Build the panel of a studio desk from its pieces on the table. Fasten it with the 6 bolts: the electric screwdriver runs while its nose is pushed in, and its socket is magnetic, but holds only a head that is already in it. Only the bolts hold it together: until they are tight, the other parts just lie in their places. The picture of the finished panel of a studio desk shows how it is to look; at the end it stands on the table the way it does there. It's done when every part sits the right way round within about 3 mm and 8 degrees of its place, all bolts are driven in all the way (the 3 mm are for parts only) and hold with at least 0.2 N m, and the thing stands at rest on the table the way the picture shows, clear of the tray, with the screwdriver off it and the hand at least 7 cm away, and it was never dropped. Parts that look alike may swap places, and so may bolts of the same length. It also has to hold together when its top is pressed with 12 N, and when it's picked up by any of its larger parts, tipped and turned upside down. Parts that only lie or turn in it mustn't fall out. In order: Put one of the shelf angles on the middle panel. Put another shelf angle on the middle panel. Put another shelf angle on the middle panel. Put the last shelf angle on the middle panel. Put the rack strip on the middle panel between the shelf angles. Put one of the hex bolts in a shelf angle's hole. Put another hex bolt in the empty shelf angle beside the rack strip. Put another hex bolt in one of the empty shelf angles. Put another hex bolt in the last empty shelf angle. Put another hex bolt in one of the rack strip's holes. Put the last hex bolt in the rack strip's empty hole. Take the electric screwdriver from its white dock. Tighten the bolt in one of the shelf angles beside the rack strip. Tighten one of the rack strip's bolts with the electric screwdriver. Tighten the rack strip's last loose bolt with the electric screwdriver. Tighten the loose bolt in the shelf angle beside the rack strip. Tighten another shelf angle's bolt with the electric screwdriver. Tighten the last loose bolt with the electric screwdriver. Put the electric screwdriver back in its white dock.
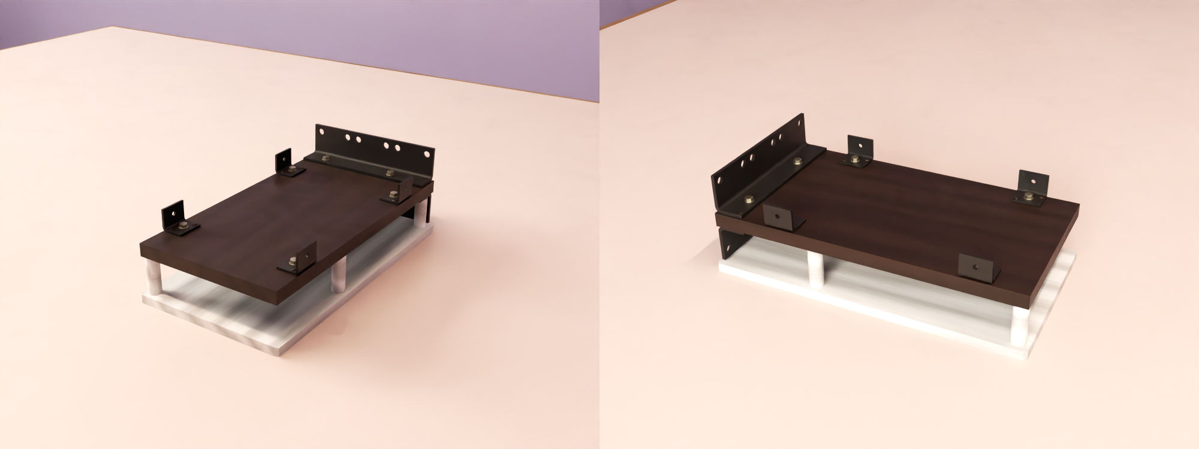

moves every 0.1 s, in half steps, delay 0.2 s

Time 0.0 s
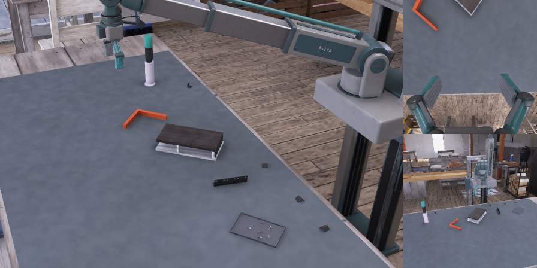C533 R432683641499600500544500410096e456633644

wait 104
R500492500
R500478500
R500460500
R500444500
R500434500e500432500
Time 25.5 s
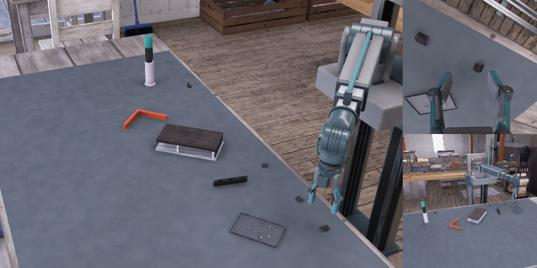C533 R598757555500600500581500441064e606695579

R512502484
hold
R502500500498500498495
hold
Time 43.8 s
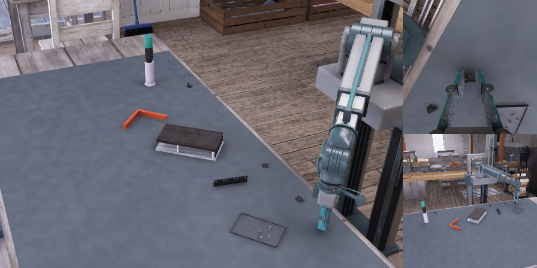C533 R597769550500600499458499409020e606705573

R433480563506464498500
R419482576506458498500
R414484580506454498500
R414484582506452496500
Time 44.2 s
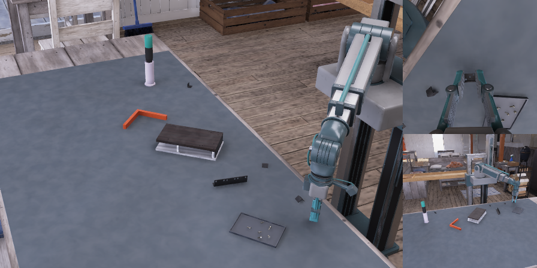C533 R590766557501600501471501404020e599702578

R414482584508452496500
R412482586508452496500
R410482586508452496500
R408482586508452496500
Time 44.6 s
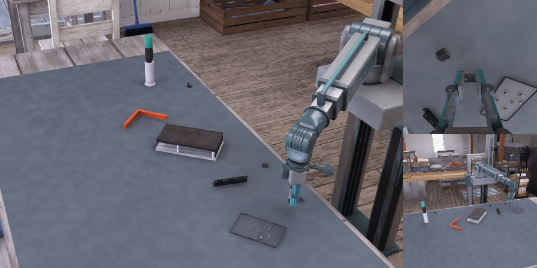C533 R575763571503600505499505400020e587700588

R410482584506452494500
R412482582506452494500
R414484582506452494500
R414486580508452494500
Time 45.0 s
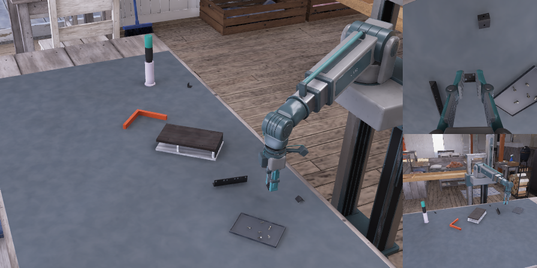C533 R559759586504599509527508404020e574697598

R414486580506452492500
R411484578506452492500
R410484580506454490500
R410484582506454490500
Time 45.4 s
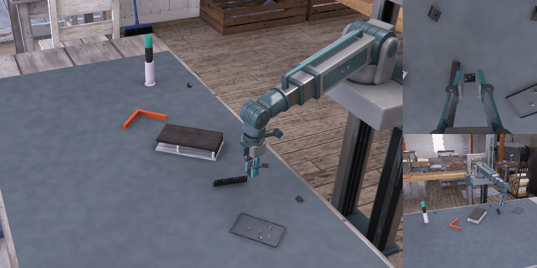C533 R544757600504599514554509416020e561695607

R410486584506454490500
R410486584506452490500
R410484580506452490500
R412484580506452490500
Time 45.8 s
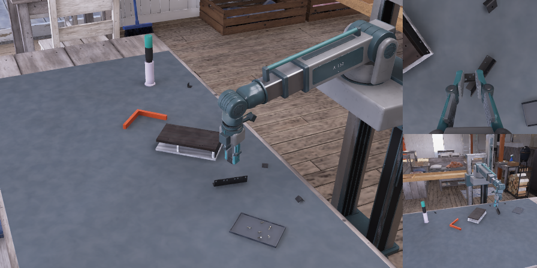C533 R528754614506598518575507434020e546694616

R417488578506456488500
R423492573504460490500
R437502557504468492500
R455508541502476494500
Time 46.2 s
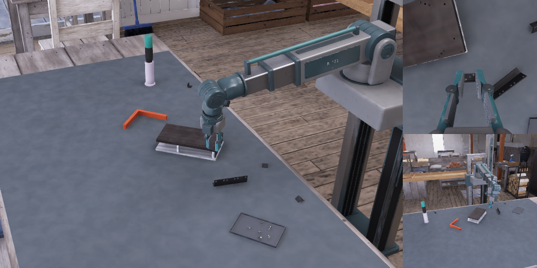C533 R513751628506597522591504458020e532692625

R474514522502486496500
R488514510
hold
hold
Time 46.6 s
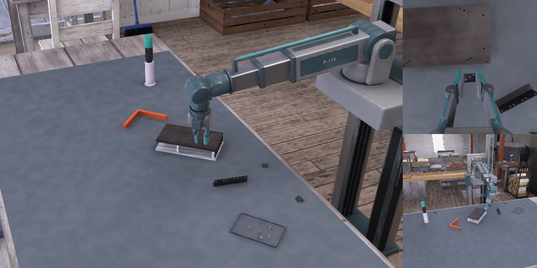C533 R504752636507597525596500473020e523693630

hold
hold
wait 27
R500502502506500498500
R500504504512500498500
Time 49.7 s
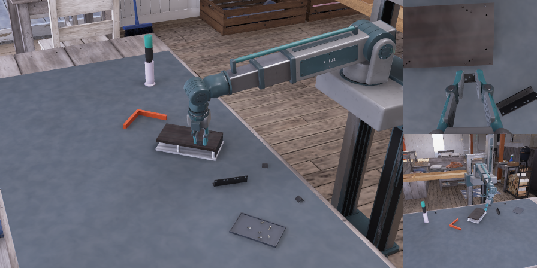C533 R504753637507597525597500474020e523695630

R502508510524500494500
R504510518536500491500
R504514522546500487500
R506516524550500487500
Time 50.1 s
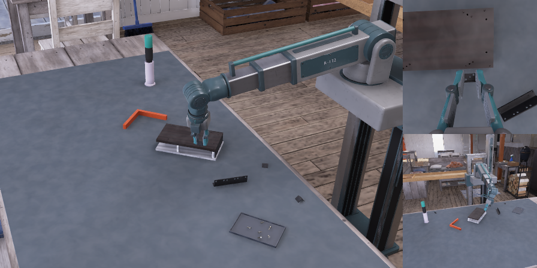C533 R504754638509594534597500474020e522696628

R504516520542500489500
R504514514530500493500
R502510510516500496500
R502508506508500498500
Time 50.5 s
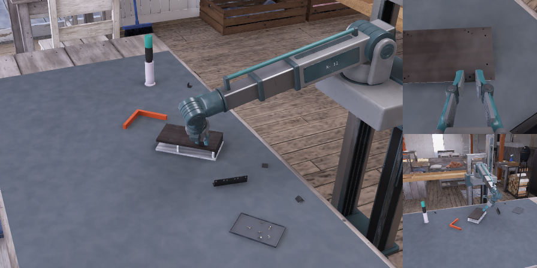C533 R505757642515581557597500474020e518705620

R500506502
R500506500
hold
hold
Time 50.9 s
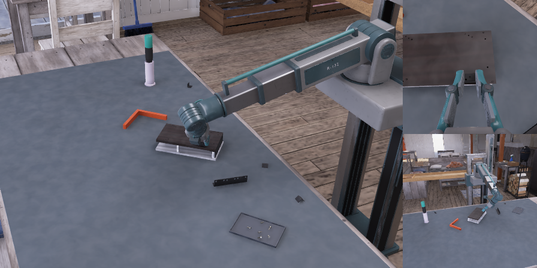C533 R505758642516577561597501474020e518708617

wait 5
R500504500
R498502498
R498502494
R498502492
hold
R502502496
R502502502
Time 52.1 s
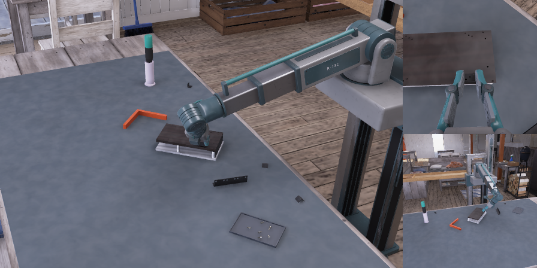C533 R505758642516577561597500474020e517708617

R500502504
R498502504
R496502502
R498502498
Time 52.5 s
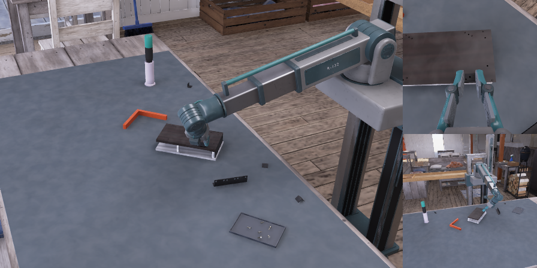C533 R505758642516577561597501474020e518708617

hold
R500504498
R500506500
hold
hold
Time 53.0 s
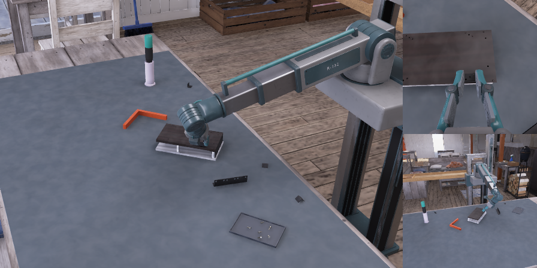C533 R505758642516577561597501474020e517708617

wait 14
R502504500502500500500
R502502498506498500500
R504502496
R504502494
R504502496
R502502502
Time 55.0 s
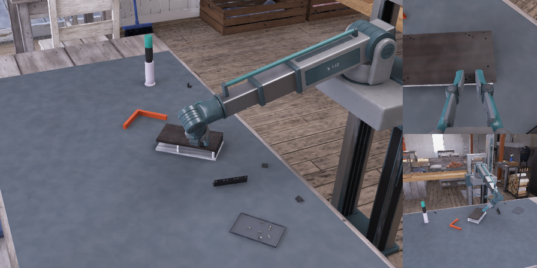C533 R505758642515576564597502475020e518709616

hold
R498502504
R498500502
R496500498
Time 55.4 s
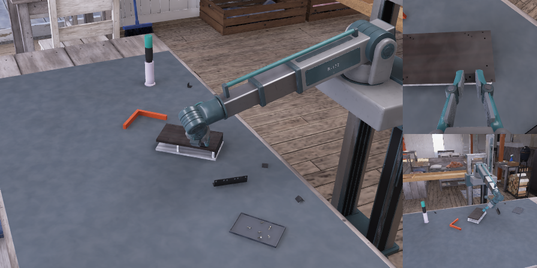C533 R505758641515576564597501475020e518709615

R498500496
R502502496
hold
R502506502
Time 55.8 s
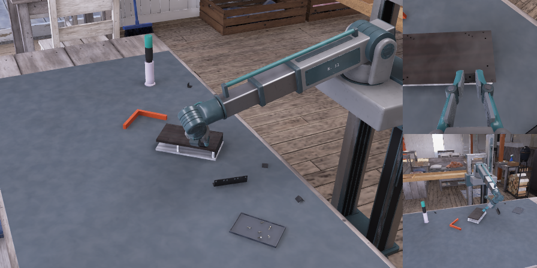C533 R505758641516576563597501475020e518709615

hold
R502506502
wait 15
R502504502
R502500502502500498500
R502500500
hold
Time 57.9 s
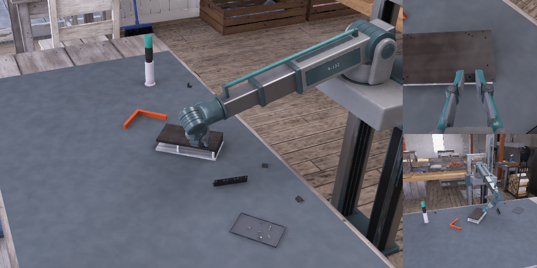C533 R505758641515576564597502475020e518709615

hold
R504500504
R504500506
R502500508
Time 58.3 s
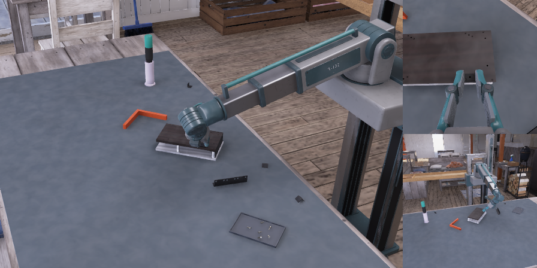C533 R505758641515575565597502475020e518709615

R498500504
R494500500
R494500496
R500502494
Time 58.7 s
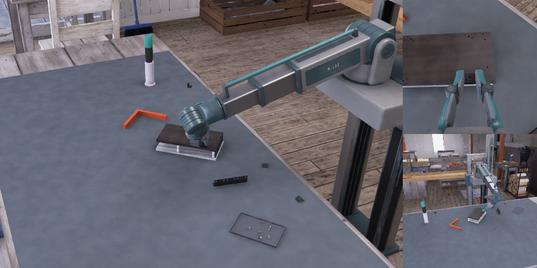C533 R505758642516575564597501475020e518709615

R502504496
R502506500
hold
hold
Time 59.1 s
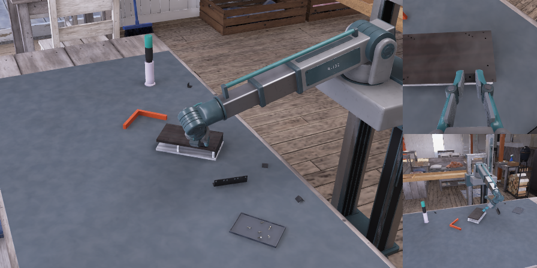C533 R505758641516575565597501475020e518709615

hold
hold
R500502502
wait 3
R500500500500500500515
R500500500500500500509
hold
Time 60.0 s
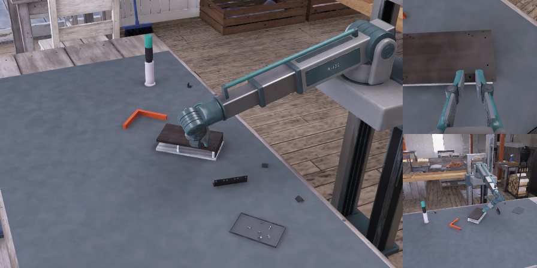C533 R505759641516575564597501475020e518710615

hold
hold
hold
hold
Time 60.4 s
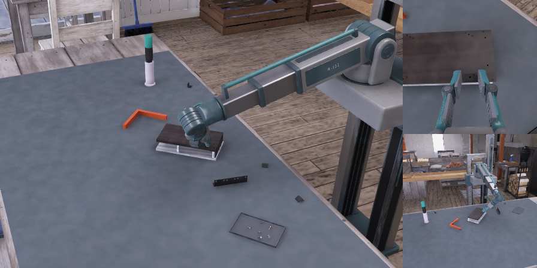C533 R505759641516575564597501475030e518710615

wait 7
R498496498
R498492494500500500505
R496484486
R494476478
R492468474
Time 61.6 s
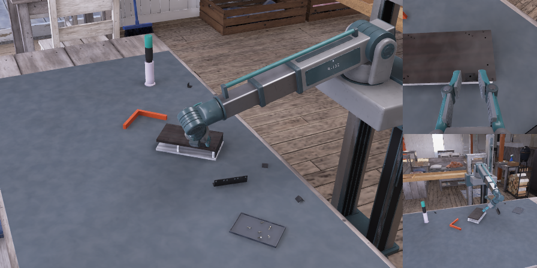C533 R505758641516575564597501475035e517709615

R492466474
R494472480
R498482486
R500490492
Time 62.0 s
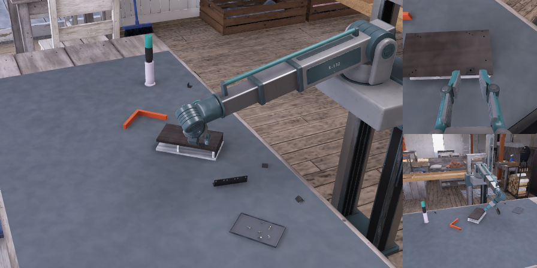C533 R503753637516575564597501475034e516705611

R500496496
hold
hold
hold
hold
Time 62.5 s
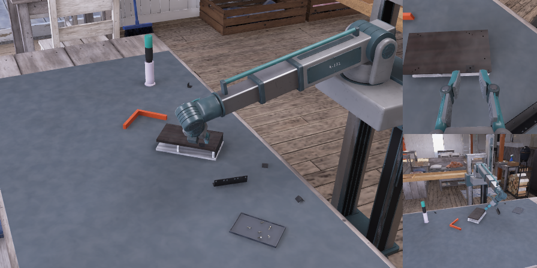C533 R503751635516575564597501475034e516703609

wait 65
R500494500
R500490498
R500484498
R500480498
R500478500
R500480500
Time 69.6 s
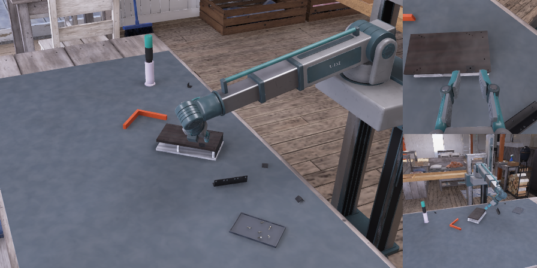C533 R503749635516575564597501475034e516702609

R500486500
hold
hold
hold
